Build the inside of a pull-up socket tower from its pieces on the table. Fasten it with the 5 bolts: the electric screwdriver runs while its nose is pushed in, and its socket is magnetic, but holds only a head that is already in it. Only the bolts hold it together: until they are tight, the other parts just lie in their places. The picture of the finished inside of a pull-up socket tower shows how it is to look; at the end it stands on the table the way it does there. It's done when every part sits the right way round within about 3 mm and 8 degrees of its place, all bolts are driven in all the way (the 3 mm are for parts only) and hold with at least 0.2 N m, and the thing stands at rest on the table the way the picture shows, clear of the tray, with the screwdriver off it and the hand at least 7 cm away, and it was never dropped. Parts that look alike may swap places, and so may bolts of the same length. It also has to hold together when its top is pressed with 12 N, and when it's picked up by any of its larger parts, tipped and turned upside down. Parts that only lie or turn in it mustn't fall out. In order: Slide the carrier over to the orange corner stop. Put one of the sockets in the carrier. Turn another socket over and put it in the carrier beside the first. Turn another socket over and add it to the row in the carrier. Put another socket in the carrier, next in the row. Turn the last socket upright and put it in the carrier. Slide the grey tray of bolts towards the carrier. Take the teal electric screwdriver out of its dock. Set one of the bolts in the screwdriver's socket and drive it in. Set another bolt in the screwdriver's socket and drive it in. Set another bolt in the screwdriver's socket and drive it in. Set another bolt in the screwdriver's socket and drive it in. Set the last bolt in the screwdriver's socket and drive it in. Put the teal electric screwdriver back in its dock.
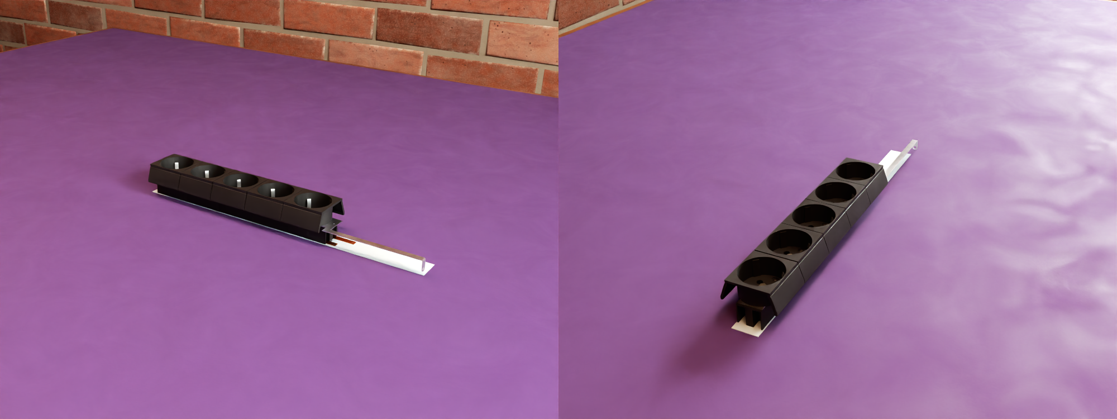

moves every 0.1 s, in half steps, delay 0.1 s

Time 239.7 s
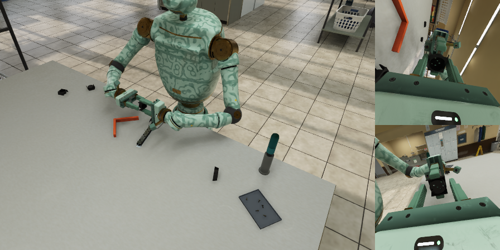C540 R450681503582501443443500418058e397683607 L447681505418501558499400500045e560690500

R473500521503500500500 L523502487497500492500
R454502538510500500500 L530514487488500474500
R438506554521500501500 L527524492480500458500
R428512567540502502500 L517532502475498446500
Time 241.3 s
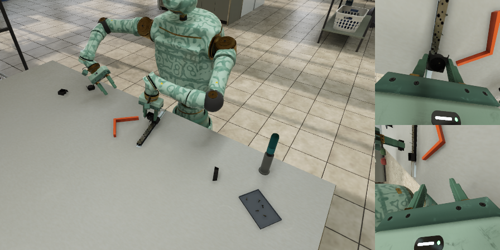C540 R396695555556573461419559495058e379633645 L457702505493600507406491534045e528650471

R420522583548542516500 L502528503
R418522584545544518500 L501514502500500500500
R417520585542546521500
R417516585538548523500
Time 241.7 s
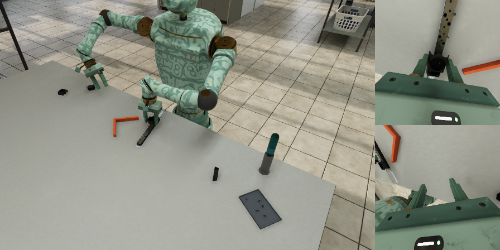C540 R379699572537590475419544538058e382623651 L458709505501600502405500532045e523651473

R419514581537548525500
R416512578534550527500e509480511
R422516573529548528500 L500500500
R435528563522540526500
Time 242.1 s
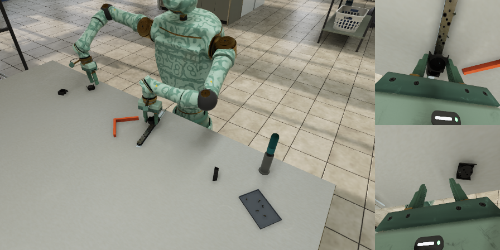C540 R361702590515598491434517573058e384616654 L457709505501600501405500533045e523651473

R452540550515528519500
R476536524507514509500
R493528508
hold
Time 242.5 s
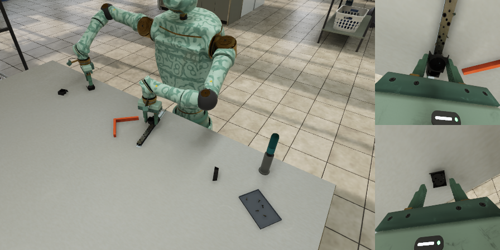C540 R351709600502600501450500587058e384617654 L457709505501600501405500533045e524651474

hold
hold
hold
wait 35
L502504499
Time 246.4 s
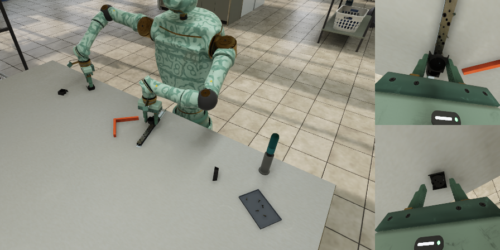C540 R351711600501600501450500587058e383618653 L457709505501600501405500533045e524651474

L500508497
L499510496
L499508498
L500506500
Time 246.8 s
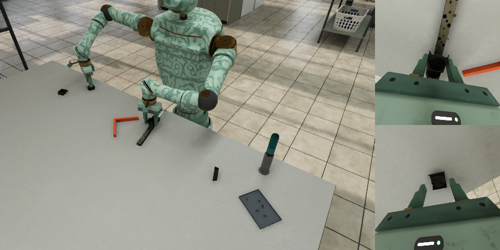C540 R351711600501600501450500587058e383618653 L457710505501600501405500532045e524652474

L501504502
L501502502
L501502502
hold
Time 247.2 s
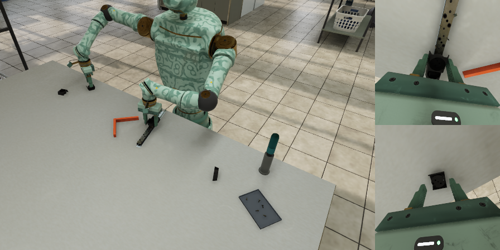C540 R351711600501600501450500587058e383618653 L457711505501600501405500532045e524653474

L500500500
L500500500
hold
L501500502
L501502502
hold
L500502500
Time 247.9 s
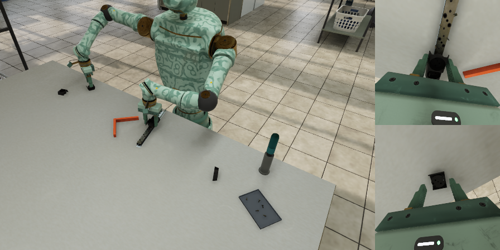C540 R351711600501600501450500587058e383618653 L457712505501600501405500533045e524653474

L500502500
L502504499
L502504499
L500504500
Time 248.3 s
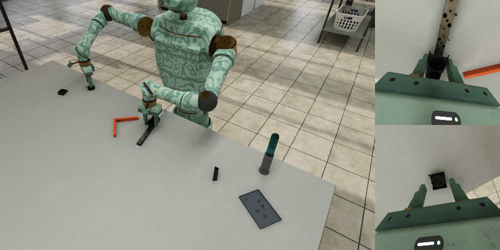C540 R351711600501600501450500587058e383618653 L457713505501600501405500533045e524654475

L501504502
L502504503
L501504502
hold
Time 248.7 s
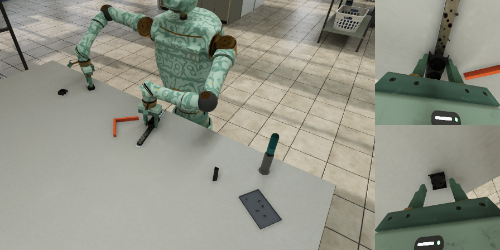C540 R351711600501600501450500587058e383618653 L457714505501600501405500533045e524654475

L501502502
L501502502
L503502500
L503502500
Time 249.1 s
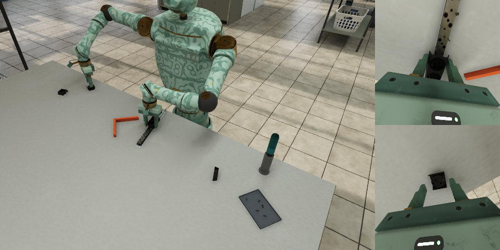C540 R351711600501600501450500587058e383618653 L457714505501600501405500533045e524655475

L501504502
hold
hold
hold
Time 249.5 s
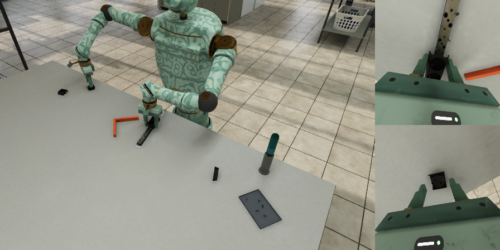C540 R351711600501600501450500587058e383618653 L457714505500600501405500533045e524655475

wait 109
R500500500
hold
hold
hold
hold
hold
hold
hold
hold
hold
hold
hold
hold
hold
hold
hold
hold
hold
hold
hold
hold
hold
hold
hold
hold
hold
hold
hold
hold
hold
hold
hold
hold
hold
hold
hold
hold
hold
hold
hold
hold
hold
hold
hold
hold
hold
hold
hold
hold
hold
hold
hold
hold
hold
hold
hold
hold
hold
hold
hold
hold
hold
hold
hold
hold
hold
hold
hold
hold
hold
hold
hold
hold
hold
hold
hold
hold
hold
hold
hold
hold
hold
hold
hold
hold
hold
hold
hold
hold
hold
hold
hold
hold
hold
L502504499500500500517
R500508500
R498520501 L500500500
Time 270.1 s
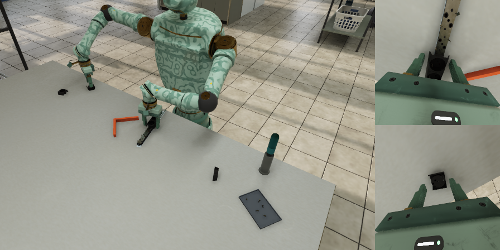C540 R351711600501600501450500587058e383618653 L458715505501600501405500533062e524655475

R500530503
R501530502
R501522502
R501510502
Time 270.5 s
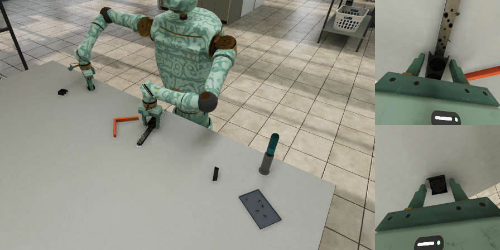C540 R351717600501600501450500587058e382621652 L457715505501600501405500533062e524655475

hold
hold
R500500500501500502460
R500500500500500500460
R500500500500500500460
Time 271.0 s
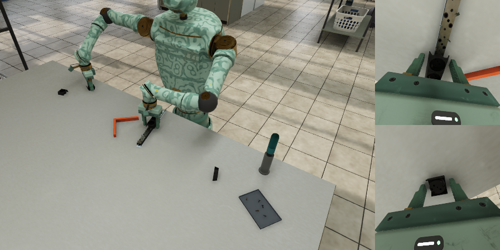C540 R351717601501600501450499587047e382622652 L457715505501600501405500533062e524655475

R501500502500500500490
R503500500500500500490
R501500502500500500490
hold
R500500500
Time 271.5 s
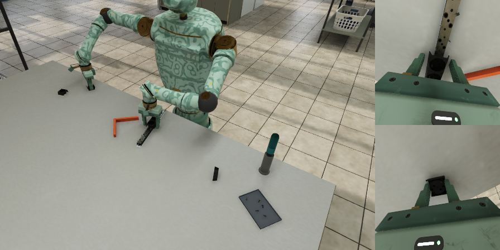C540 R351718601501600501450499587036e382622652 L457715505501600501405500533062e524655475

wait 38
R500492500 L500492500
R500480500 L501482502
R508460494498500497500 L500462500502496503500
R522438483495498494500 L500440500506492508500e511476481
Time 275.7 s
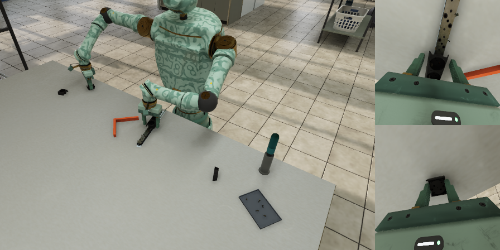C540 R351716600501600501450499587036e382621652 L457713505500600501405500532062e524654475

R543436461489494486500 L499434496516480518500
R566452441484492477500 L501448494528466529500
R579470426479490470500 L501464492537458537500
R586482418477490467500 L501474492542458538505
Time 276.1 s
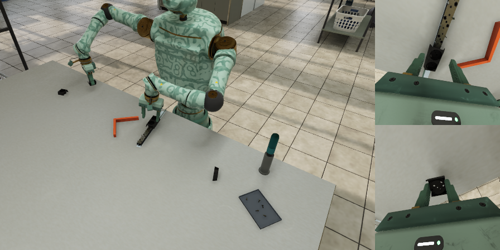C540 R359705593510599494448510585036e384616654 L457701504487598511403485518062e532651471

R588486414475490468500 L500476490545458536500
R588484414474490470500 L500476490549458533500
R587480417474490470500 L501476492553462532497
R586478418474490470500 L501474492556464530500
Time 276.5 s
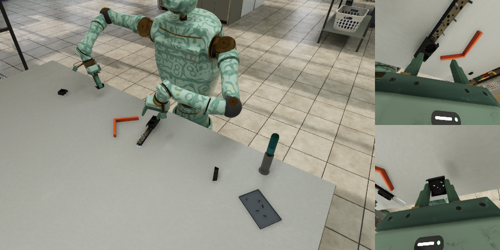C540 R374702578529594482446532578036e382623651 L458696502460587530408463485067e552659472

R583480418472490471500 L501472492559468527500
R583482418472492471500 L503472490564470526500
R585480416471492472500 L503472488565474525500
R584478419472492474500 L505472486564478524500
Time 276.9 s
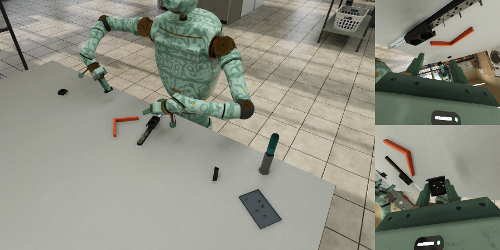C540 R394698558552579467452559564036e379633646 L458691500433556549427462444064e567666478

R581478419472494474500e494556459 L505470486566482522500
R580478420471494472500 L507470487567486521500
R580478420471494472500 L495472496562490518500
R580480420469496473500 L475478510549494515500
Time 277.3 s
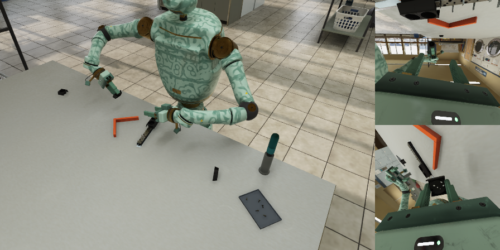C540 R411693541568559456462579548036e378645637 L460685497420519557440484422064e573673486

R580478417469496473500 L465486520534498511500
R579476419470498475500 L472494519
R580474420470498475500 L483498514
R578476424470498475500
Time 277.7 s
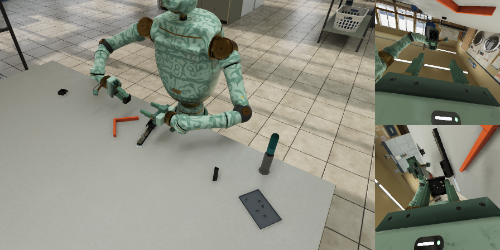C540 R428689524578535449477593528036e381661625 L454682500418499558442500418064e568680491

R576476428470500475500 L500500503
R570478430473500478500
R555482444478500482500
R537490463486502488500
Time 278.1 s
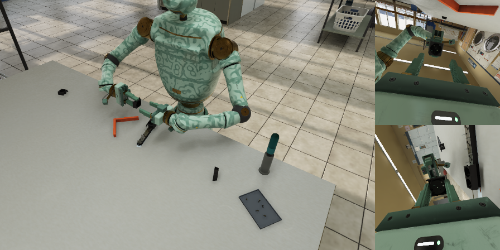C540 R444683508583509445494600508036e390677611 L453682501418499557443500418064e568681491

R519496482492502493500
R508498494
hold
hold
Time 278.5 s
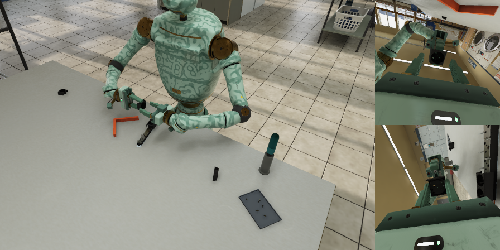C540 R449682503583500445500600500036e396682607 L453682501418499557443500418064e568681491

hold
hold
hold
hold
hold
R501498502
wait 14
L497500502
L491500505
L483498511
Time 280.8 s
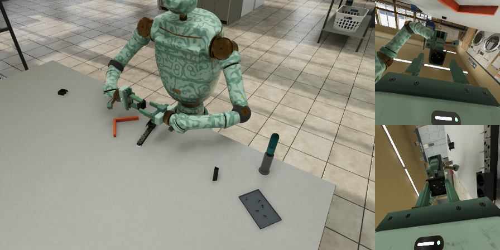C540 R449682503583501445500600501036e396682607 L453682501418499557443500418064e567681491

L475498517502500499500
L474498518
L478498514
L486498508
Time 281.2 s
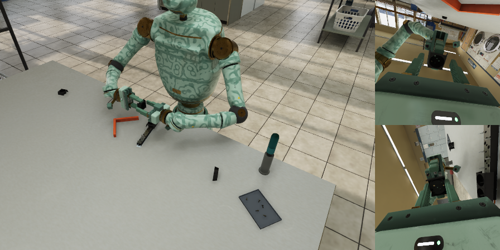C540 R449682503583501445500600501036e396682607 L448682504418499558442501418064e564682491

L494498505
hold
hold
L501500502500500500460
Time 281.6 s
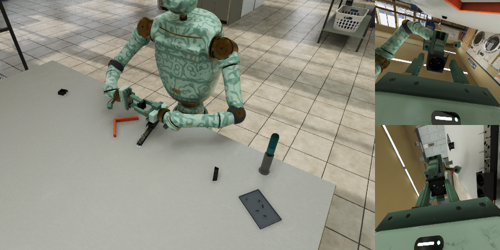C540 R449682503583501445500600501036e396682607 L446682505418499557443500418064e562682491

L501500502500500500460
L501500502500500500460
L500498500500500500490
L500498500500500500490
L500500500500500500490
hold
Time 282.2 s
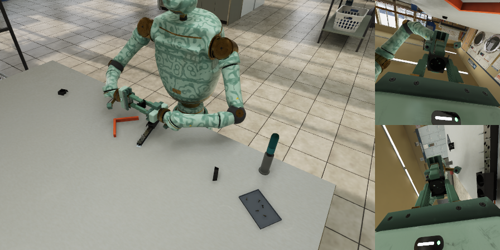C540 R449682503583501444500600501036e396682607 L446682505418499558442500418045e562682491

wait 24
R501500502500500500522
hold
L500498500
hold
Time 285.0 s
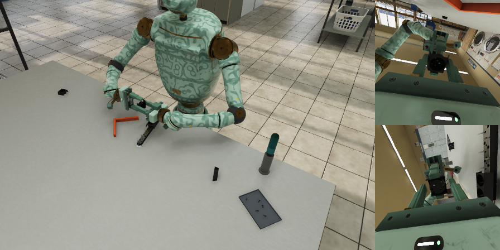C540 R449682503583501444500600501058e396682607 L446682505418499558442501418045e562683491

hold
R494498505 L508498497
R486498511 L518498491497500500500
R468500525503500500500e480482523 L526506485485500497500
R448502538507500502500 L531516478467502490500
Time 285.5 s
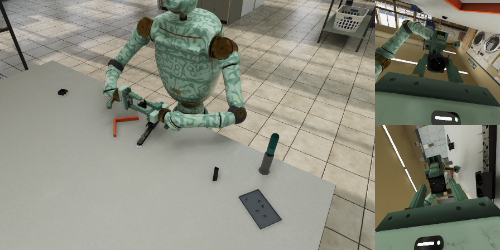C540 R448682504583501444500600501058e395682608 L448682504418499558442500418045e563682491

R428506548515500506500 L524524482448506485500
R418514551527500509500 L510528490434510480500
R411516552537502512500 L501532494430514478500
R409516553540504512500 L501532494429518477500
